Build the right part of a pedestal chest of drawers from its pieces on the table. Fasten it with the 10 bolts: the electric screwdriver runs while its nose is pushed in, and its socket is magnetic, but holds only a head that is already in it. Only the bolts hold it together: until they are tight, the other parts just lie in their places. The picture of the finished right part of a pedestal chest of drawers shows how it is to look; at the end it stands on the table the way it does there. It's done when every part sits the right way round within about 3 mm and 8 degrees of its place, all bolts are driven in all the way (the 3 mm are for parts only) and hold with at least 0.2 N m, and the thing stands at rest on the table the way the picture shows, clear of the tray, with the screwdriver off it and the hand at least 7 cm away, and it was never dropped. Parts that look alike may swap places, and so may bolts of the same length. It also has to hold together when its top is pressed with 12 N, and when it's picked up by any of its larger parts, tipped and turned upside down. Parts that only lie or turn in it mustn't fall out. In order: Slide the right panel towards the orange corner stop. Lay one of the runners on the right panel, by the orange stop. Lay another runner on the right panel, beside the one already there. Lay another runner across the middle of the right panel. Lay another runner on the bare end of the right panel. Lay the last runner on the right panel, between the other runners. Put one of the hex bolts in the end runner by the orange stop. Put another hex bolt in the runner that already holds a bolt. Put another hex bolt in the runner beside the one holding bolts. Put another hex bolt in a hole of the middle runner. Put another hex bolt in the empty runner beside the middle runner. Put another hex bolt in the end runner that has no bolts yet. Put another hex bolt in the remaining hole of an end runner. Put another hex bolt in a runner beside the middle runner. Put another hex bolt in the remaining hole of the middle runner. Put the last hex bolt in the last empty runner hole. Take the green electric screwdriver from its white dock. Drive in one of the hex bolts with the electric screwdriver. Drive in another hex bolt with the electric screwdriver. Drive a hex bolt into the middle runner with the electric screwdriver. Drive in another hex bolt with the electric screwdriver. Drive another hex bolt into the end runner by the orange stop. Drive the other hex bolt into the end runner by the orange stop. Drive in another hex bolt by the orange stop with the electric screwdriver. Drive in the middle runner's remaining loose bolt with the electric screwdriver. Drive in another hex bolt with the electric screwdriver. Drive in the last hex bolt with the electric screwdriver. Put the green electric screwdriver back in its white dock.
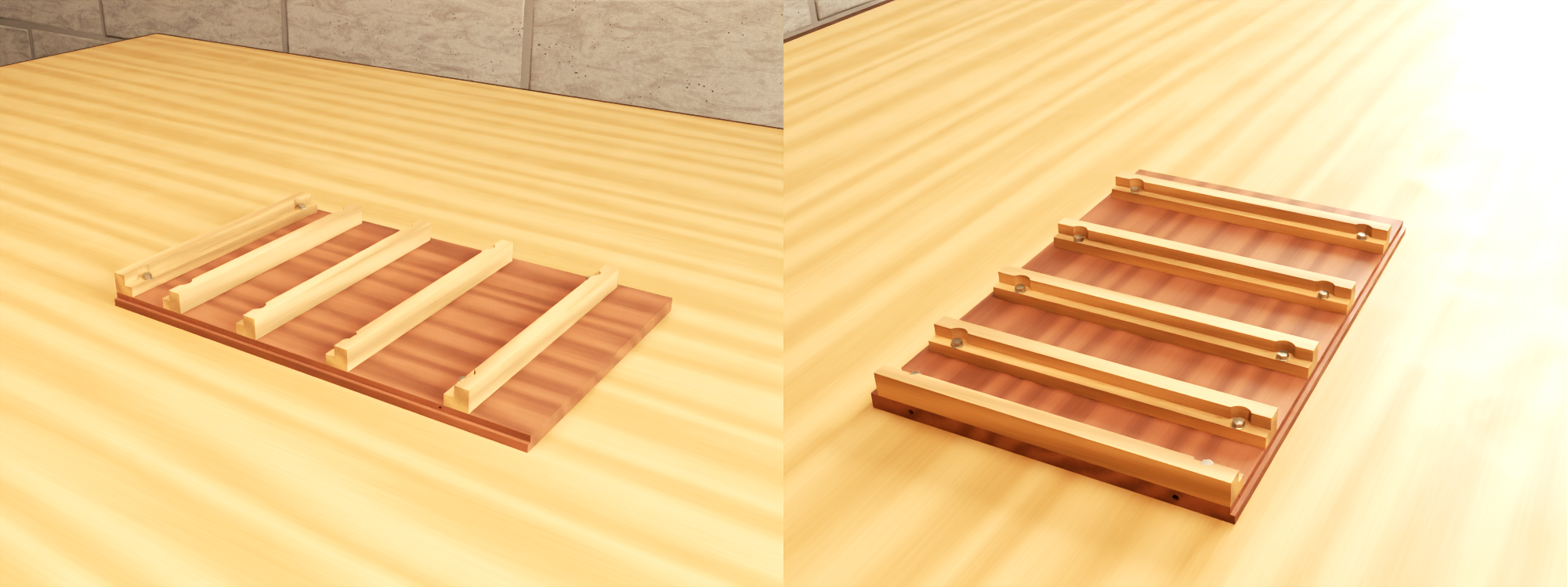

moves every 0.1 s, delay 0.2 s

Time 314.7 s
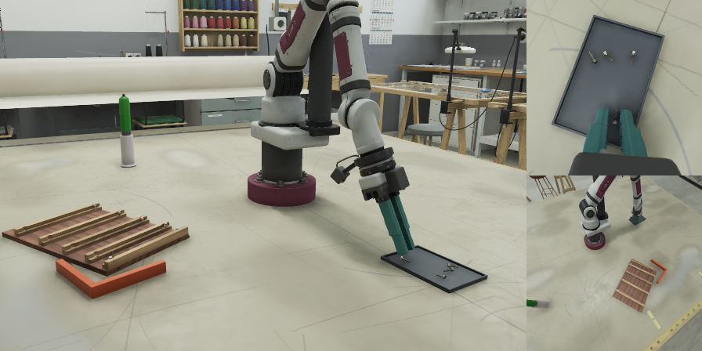C515 R563587451534591476430507429012

hold
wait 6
R500501500
R500504500
R500507500500499500500
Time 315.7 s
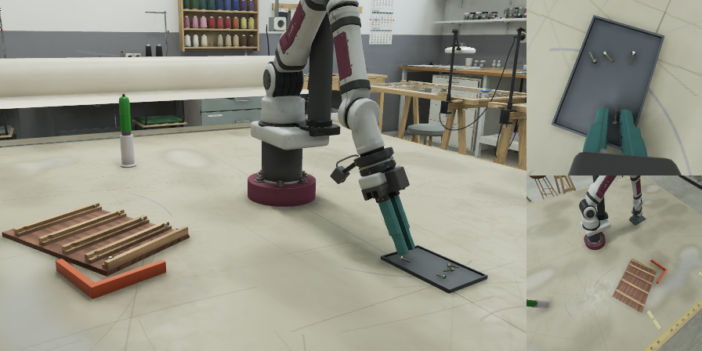C515 R563587451534591476430507429012

R499507500
R499506499
R500504499
hold
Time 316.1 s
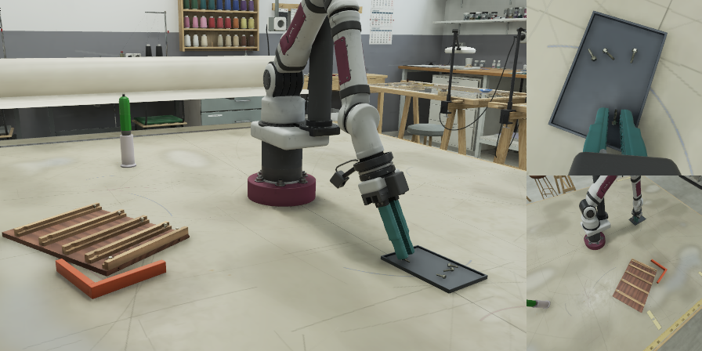C515 R563589451534591476431507428012

R500501500
R500501500500500500488
hold
hold
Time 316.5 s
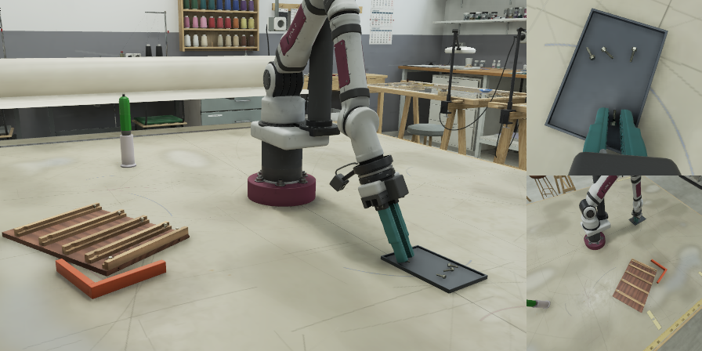C515 R563590451534591476431507428012

hold
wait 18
R500499500
R500495500
R499490500
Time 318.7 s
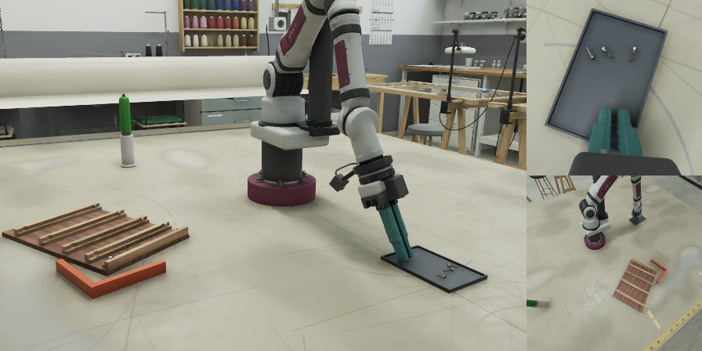C515 R563590451534591476431507428006

R496486500501499501500
R489485501502499502500
R479487503503499504500
R468492504504499507500
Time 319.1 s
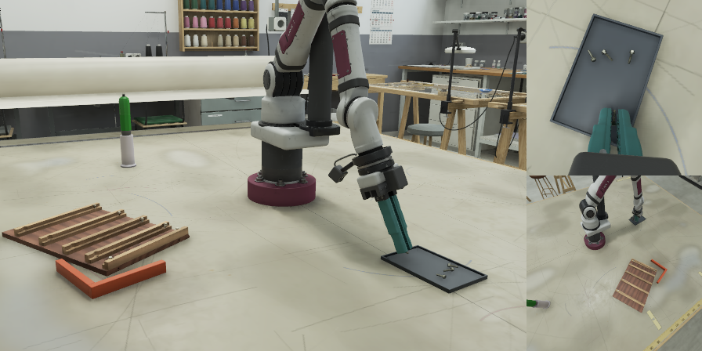C515 R561585451533592477432507427006

R458497505505499509500
R452499506506499510500
R448501508507499511500
R447501509507499512500
